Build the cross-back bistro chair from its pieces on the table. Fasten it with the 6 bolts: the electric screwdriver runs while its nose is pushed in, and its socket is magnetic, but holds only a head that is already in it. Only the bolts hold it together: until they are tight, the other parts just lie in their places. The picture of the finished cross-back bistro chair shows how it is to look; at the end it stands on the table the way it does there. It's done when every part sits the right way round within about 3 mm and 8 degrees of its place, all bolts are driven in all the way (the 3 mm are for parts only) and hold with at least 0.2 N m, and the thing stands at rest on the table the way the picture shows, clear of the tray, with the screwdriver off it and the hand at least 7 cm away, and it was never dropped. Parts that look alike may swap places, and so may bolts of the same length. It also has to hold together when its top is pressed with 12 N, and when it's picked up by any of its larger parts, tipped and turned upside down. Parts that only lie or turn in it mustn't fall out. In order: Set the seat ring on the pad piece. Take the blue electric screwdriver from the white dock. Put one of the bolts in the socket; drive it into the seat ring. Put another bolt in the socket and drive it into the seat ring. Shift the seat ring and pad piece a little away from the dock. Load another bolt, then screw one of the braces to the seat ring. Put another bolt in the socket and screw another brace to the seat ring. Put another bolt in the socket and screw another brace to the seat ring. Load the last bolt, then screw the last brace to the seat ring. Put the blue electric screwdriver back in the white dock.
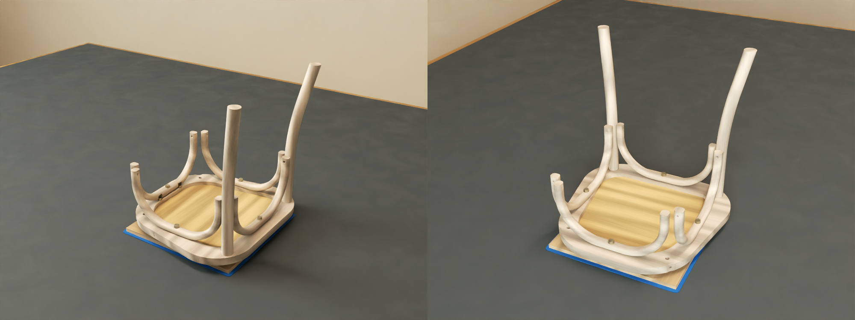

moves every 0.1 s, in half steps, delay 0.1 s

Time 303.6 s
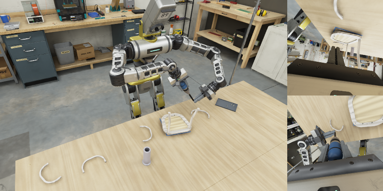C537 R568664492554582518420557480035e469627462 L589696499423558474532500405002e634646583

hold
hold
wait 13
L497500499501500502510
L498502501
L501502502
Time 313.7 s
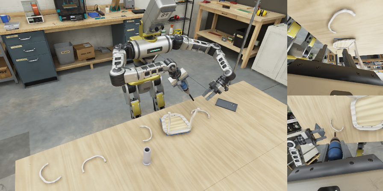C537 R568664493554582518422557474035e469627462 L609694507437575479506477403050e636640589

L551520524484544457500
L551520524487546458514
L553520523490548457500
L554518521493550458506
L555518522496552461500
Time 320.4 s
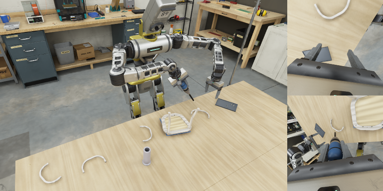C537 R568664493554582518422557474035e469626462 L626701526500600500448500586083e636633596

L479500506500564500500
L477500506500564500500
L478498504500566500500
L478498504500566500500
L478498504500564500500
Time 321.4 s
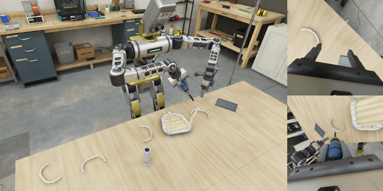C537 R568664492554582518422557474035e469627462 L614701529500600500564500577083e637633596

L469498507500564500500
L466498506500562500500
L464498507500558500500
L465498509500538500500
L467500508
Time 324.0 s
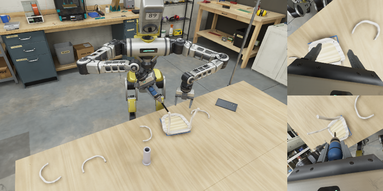C537 R518664473556582488420557517035e417627492 L566700490500600500595500470083e627635527

R489498500 L492500495 B500500419
R492498501500502500500 L492500496498502501500 B500500417
R494498502500502500500 L493500498 B500500416
R494498502 L496500500500502500500 B500500415
B500500415
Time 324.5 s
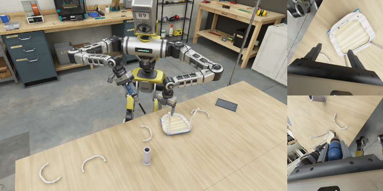C537 R485664475549582470430557542035e394627525 L535700475499600500580500440083e605636491

L498500501 B500500416
L500500500 B500500418
R504498499 L504500500 B500500420
R506498498 L506500500 B500500422
R506498498 L506500500500498500500 B500500425
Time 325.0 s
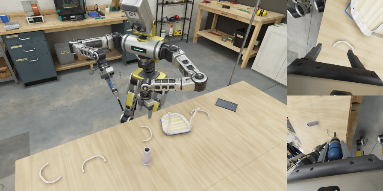C537 R455664487537582456446557562035e385627563 L503700471500600500557500418083e575636465

R505498496499498498500 L508500499 B500500428
R508498493499496498500 L511500500500496500500 B500500432
R510498492500496500500 L512500498 B500500437
R512498491500496500500 L514500497500496500500 B500500442
R511498490498496501500 L516500496500496500500 B500500448
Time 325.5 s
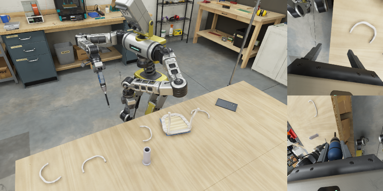C537 R436664502526582449463557573035e387627593 L479700475500600500536500407083e546635451

R510498488498496501500 L517500494500494500500 B500500453
R512498487500494500500 L519500493500494500500 B500500459
R513498484500494500500 L519498493500494500500 B500500466
R513498484500494500500 L519498493500494500500 B500500473
R513498484500494500500 L518500491500494500500 B500500480
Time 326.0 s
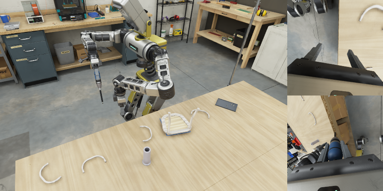C537 R428664512519582446472557577035e392627609 L467700480500600500524500403083e530635446

R513498483500494500500 L520500491500494500500 B500500486
R513498483498494501500e501494480 L520500491500494500500
R513498484498494501500 L520500491500494500500 B494500498
R512498485500496500500 L519500493500496500500 B482500500
R510498492 L514500497 B467500500
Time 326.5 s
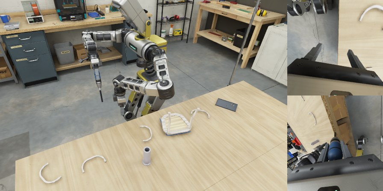C537 R429664511520582446471558577035e395627609 L469700479500600501526500403083e532634446

R508494499498498501500 L508498499498498501500 B454500500
L504498500 B446500499
B444500499
B448500499
B458500500
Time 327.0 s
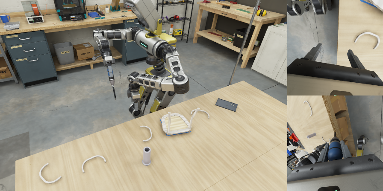C537 R451664522520582446470558576035e416627620 L491700491500600500527500404083e554634458

R497500499 B472500500
B488500500
R499502496 L499502498 B499500504
R504500492501498497500 L505502496502498499500 B502500512
R512498485501494497500 L516500492500494500500 B501500523
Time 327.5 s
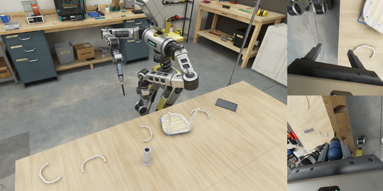C537 R463664529520582446470558576035e427627626 L503700498500600500527500404083e566634465

R518496480500492500500 L526498490500492500500 B500500533
R520498480498492501500 L531500491500492500500 B500500541
R520498480498492501500 L529502492500492500500 B500500549
R521498482498492501500 L528500494500492500500 B499500557
R522498484500494500500 L526500497500494500500 B499500564
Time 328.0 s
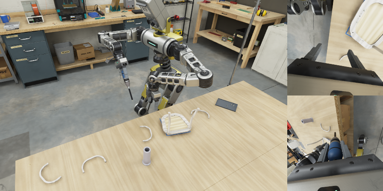C537 R476664515531582452456558569035e425628605 L521700492500600500546500411083e589632471

R520498486500494500500 L525500497500494500500 B500500569
R517498489500494500500 L521500499500494500500 B500500574
R514498493500494500500 L517500500500494500500 B500500578
R513498495 L515500501500496500500 B500500580
R509496497498498501500 L511500502500498500500 B500500581
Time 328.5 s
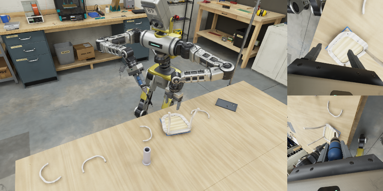C537 R505664498545582464436557551035e430628569 L555700492500600500572500430083e626631493

R504498499 L507500502500498500500 B500500581
R503498501499498498500 B500500580
L498500501 B500500578
R494498502500502500500 L493500498500502500500 B500500574
R490496502 L490500497 B500500569
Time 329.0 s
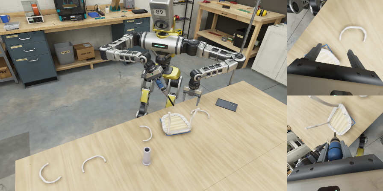C537 R536664492554582480423557528035e443628536 L586700501500600500590500456083e653630525

R485498501500504500500 L489498493500504500500 B500500563
R482498498499506498500 L486498490500506500500 B500500556
R480498497499506498500 L483500489500506500500 B500500548
R476498498500506500500 L481500488500506500500 B500500540
R474498499500506500500e478492510 L480500486500506500500 B500500532
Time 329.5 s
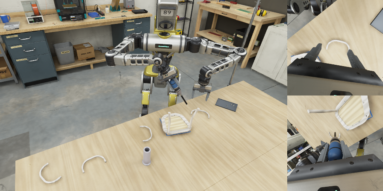C537 R555664493557582490419558513035e455628517 L602700512500600500596500474083e663631548

R473498497500508500500 L479500484500508500500 B500500522
R471498496500508500500 L477500483500508500500 B500500512
R468500495500508500500 L474500482500508500500
R473498495499508498500 L477500483500508500500
R480498499 L483500489500506500500
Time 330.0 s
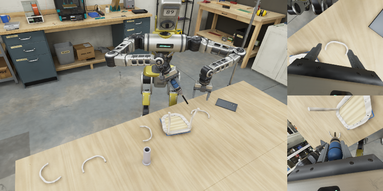C537 R555664493556582490419557513035e454627514 L602700512500600500597500474083e663633549

R490498502500502500500 L492498495
hold
R499498498500502500500 L499500498
hold
R500498500
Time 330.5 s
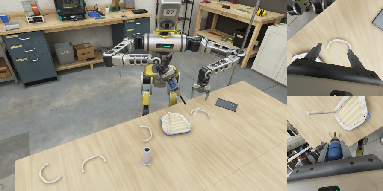C537 R552664493556582488420557516035e451627515 L600700510500600500596500471083e662634546

hold
hold
hold
hold
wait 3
L499500496
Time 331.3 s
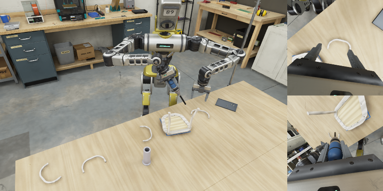C537 R552664493556582488420557516035e451627515 L600700510500600500596500471083e662634546

L501504485502500499500
L501510468509500497500
L504516447528500490500
L505520432544502486500
L506522430548502485500
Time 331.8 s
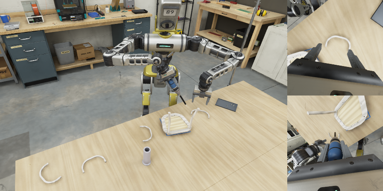C537 R552664493556582488420557516035e451627515 L601703501504599514596500471083e657635538

L507524438544502486500
L504524460528500490500
L503526484511500496500
L503518497
hold
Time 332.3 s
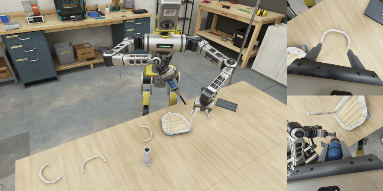C537 R552664493556582488420557516035e451627515 L602709490512591541595501470083e640641521

L500500500499500498500
hold
hold
hold
hold
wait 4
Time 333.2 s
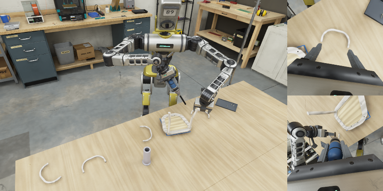C537 R552664493556582488420557516035e451627515 L602709490513591540595500470083e640641521

hold
hold
hold
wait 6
L501502502
L505508507
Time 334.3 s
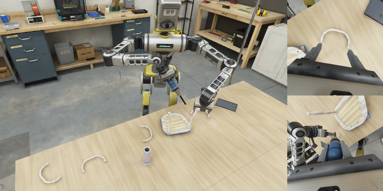C537 R552664493556582488420557516035e451627515 L602709490513591540595500470083e640641521

L508518516
L512528527498498501500
L513540529
L508548523501498502500
L505548513
